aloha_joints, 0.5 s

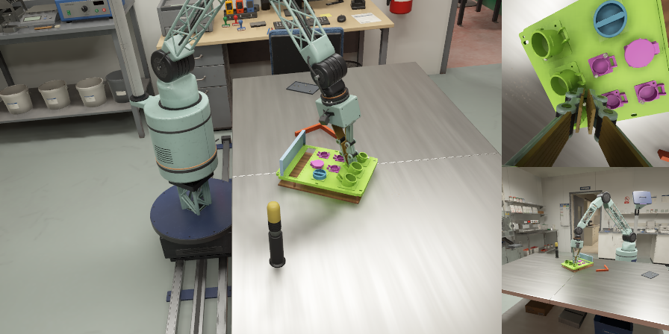R joints 98 40 103 16 27 -90, -39 -837 828, 10 -21 -97, 38 91 -16, 6. Torso joints 6. Base. Camera -1257 -1310 1708, 66 49 -57, 55 -83 -9
[1.704, 0.698, 1.792, 0.282, 0.473, -1.568, 0.03, 0.006, 0.000, 0.000, 0.000]

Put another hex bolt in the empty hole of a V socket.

[1.704, 0.698, 1.792, 0.283, 0.473, -1.568, 0.12, 0.006, 0.000, 0.000, 0.000]
